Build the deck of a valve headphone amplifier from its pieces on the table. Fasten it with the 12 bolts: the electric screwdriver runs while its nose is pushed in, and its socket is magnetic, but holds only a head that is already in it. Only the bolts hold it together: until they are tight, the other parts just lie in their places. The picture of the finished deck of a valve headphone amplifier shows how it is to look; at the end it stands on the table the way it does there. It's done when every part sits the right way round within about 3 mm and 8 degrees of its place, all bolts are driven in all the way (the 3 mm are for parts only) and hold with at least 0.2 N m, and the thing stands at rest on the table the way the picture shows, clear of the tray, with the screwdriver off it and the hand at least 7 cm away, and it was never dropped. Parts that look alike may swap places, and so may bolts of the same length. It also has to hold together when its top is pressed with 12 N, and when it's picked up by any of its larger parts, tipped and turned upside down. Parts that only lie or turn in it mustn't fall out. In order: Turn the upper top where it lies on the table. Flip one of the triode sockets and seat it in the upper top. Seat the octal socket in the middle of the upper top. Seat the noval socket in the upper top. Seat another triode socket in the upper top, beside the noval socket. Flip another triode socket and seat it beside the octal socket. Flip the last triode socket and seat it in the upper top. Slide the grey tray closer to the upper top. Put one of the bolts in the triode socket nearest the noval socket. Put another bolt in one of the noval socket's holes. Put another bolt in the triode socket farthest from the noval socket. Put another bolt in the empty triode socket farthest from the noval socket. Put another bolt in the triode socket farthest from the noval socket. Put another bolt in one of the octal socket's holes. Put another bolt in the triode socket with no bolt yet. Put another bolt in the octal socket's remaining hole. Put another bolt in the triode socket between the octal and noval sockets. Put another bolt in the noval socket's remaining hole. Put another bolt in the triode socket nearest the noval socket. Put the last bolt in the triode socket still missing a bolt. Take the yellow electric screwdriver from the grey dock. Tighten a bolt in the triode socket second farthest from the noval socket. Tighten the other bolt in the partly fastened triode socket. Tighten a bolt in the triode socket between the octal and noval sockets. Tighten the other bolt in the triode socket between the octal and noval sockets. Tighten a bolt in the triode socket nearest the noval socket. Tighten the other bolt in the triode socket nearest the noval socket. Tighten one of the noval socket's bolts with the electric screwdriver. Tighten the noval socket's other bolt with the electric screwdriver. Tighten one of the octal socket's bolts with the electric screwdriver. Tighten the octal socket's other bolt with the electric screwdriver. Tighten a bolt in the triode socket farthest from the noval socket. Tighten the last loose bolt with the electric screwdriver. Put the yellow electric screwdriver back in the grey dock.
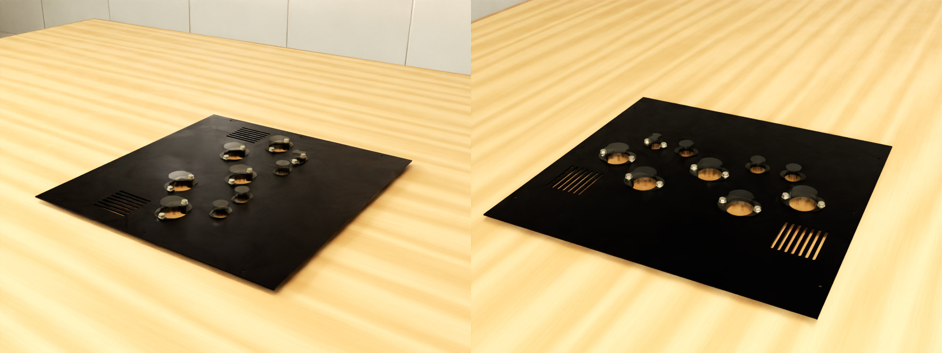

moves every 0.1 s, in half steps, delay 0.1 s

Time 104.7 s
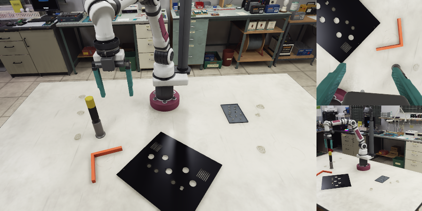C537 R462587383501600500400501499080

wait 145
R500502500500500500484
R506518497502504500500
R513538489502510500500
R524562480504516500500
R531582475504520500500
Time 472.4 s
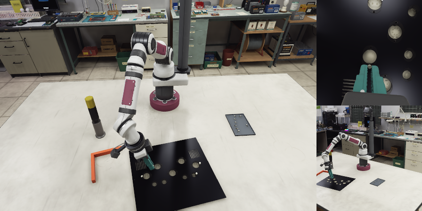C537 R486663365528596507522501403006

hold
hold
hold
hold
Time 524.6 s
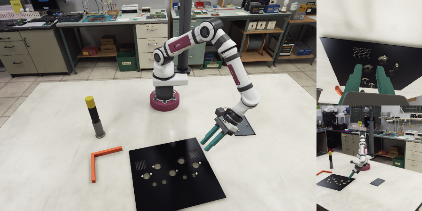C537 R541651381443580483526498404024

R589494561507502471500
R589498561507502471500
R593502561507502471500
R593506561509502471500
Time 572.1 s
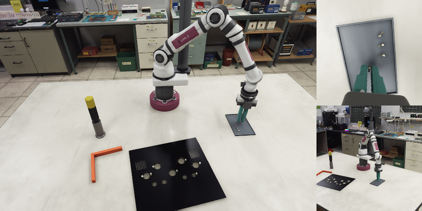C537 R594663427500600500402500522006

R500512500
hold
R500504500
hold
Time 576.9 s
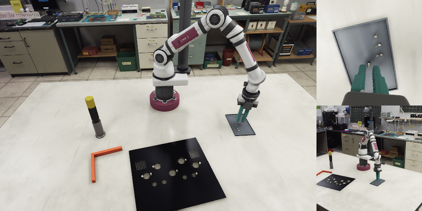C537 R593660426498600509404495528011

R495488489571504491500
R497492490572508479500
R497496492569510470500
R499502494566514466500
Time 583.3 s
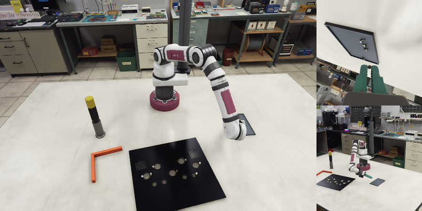C537 R578653415533558575407533515006

R406484431456470458500
R406488431454468459500
R406490431449466463500
R408492433449464467500
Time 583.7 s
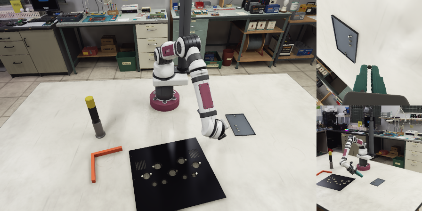C537 R559651401539569561422560483006

R410496433447462471500
R410500433446460475500
R408504431446456479500
R408504429445452483500
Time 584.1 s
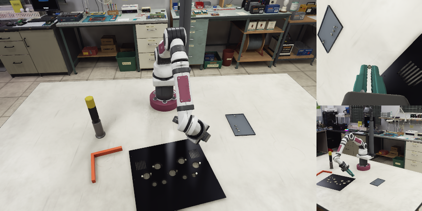C537 R541650388541580544445560442006

R408506429447450485500
R406508431449450489500
R406512433448448495500
R408514431450446499500
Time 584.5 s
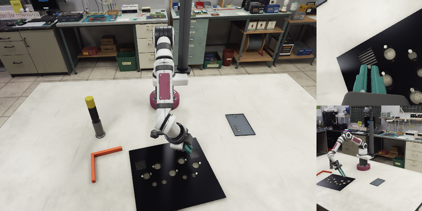C537 R522651374538589527476537410006

R410518433452444501500
R414522436455446504500
R432530451465458505500
R457538468477472506500
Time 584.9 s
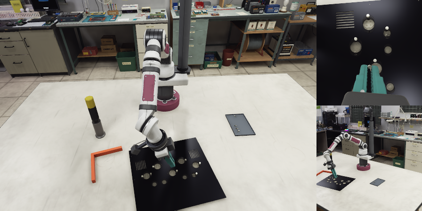C537 R505655361530595510513507401006

R477530484487486505500
hold
hold
hold
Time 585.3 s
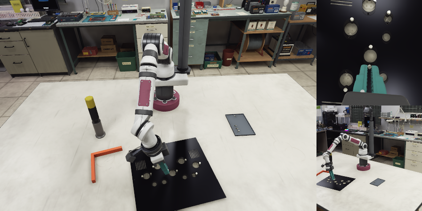C537 R501660358527596506521500402006

R500502500
hold
hold
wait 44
R500504500
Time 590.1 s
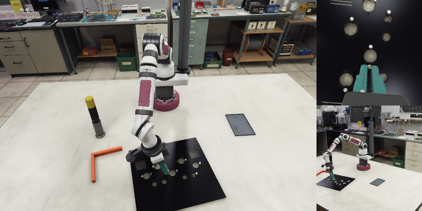C537 R501660358527596506521500402006

R502510498
R502512498
R502510498
R500506500
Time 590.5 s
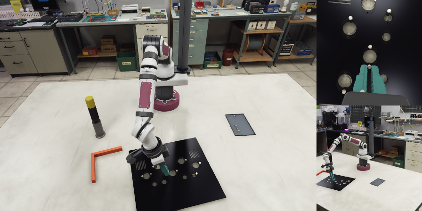C537 R501662357527596506521500402006

R502504500
R500504500
hold
hold
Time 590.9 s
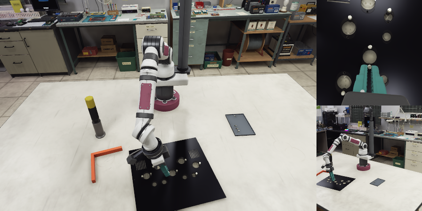C537 R501663357527596506521500402006

R500502502
hold
hold
R500502500
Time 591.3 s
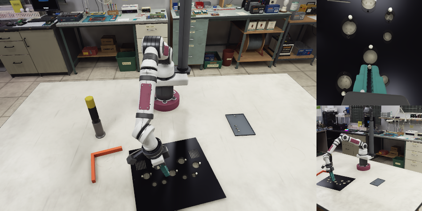C537 R501663358527596506521500402006

R500504500
hold
hold
hold
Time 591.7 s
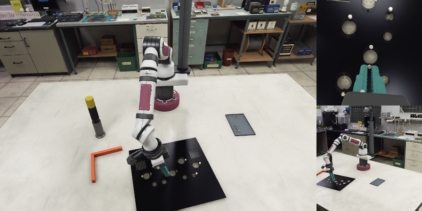C537 R501664358527596506521500402006

hold
hold
R500500500500498500514
R500500500500498500505
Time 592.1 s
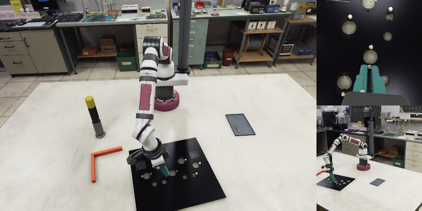C537 R501664358527596506521500402006

hold
hold
hold
hold
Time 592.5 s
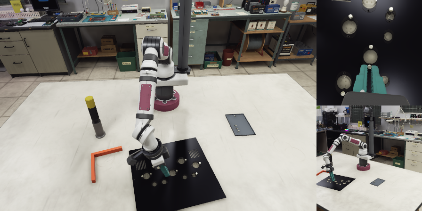C537 R501664358527596506522500403008

hold
hold
hold
hold
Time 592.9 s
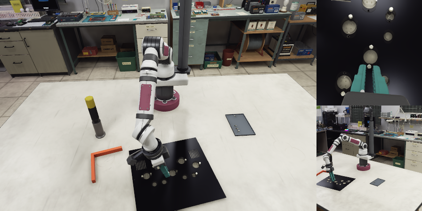C537 R501664358527596506522500402011

hold
hold
hold
hold
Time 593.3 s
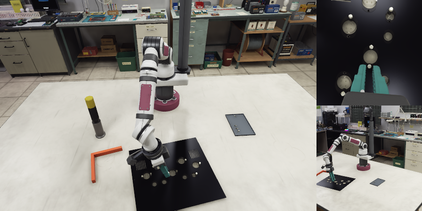C537 R501664358527596506522500402011

hold
hold
hold
hold
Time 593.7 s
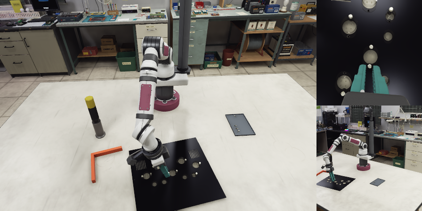C537 R501664358527596506522500402011

hold
hold
hold
hold
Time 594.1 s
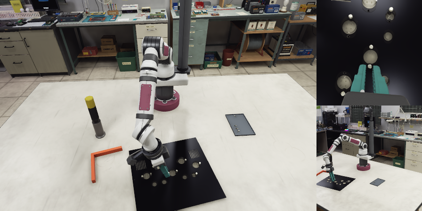C537 R501664358527596506522500402011

hold
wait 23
R500496500
R500480500
R506464503502504500513
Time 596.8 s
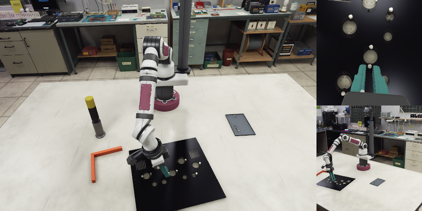C537 R501663358527596506522500402011

R528460521510518505500
R555464539517532510500
R575472555521542514500
R584480562521548516500
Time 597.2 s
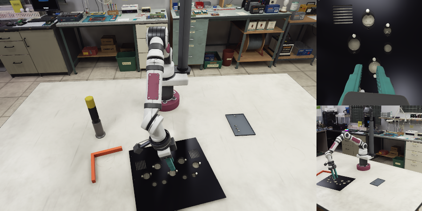C537 R508655363524597509507507401024

R586484566520548518500
R586486566518546518500
R586488564514544517500
R586490566510544517500
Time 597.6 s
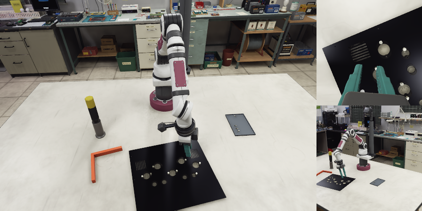C537 R526652376515598514473518406024

R588492567506544519500
R588494567504542518500
R586498566502542516500
R584502564499540514500
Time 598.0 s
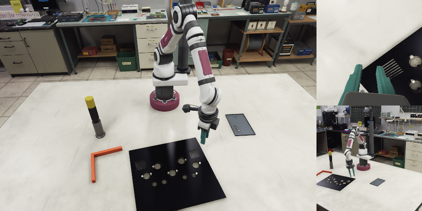C537 R543651390506599514443515419024

R586506564497540512500
R588506563495540512500
R589508561493540509500
R586510562493540505500
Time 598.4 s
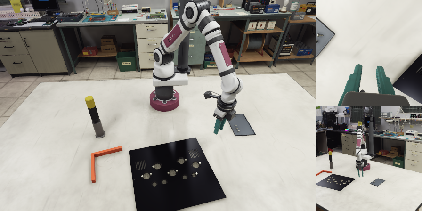C537 R561652402499600510422506438024

R588512565492542503500
R588516565490542501500
R584522562490540497500
R573528555492536495500
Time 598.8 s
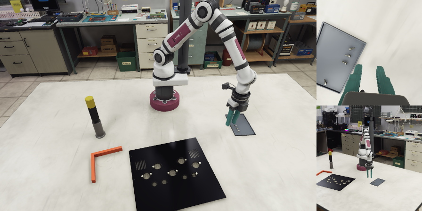C537 R578654415497600503407499463024

R551534537496526496500
R526538519498514496500
R511526507
hold
